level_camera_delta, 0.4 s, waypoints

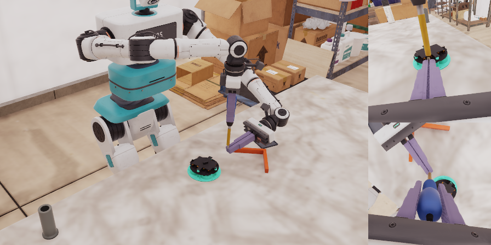R 172 702 1229, 0 100 1, -14 1 -99, 35. L 183 852 1235, -82 24 -52, -54 0 84, 2. Base. Camera 911, 1 51 86, 100 -1 0

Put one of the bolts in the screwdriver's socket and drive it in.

R502504500500500500490 L500500500500500500498
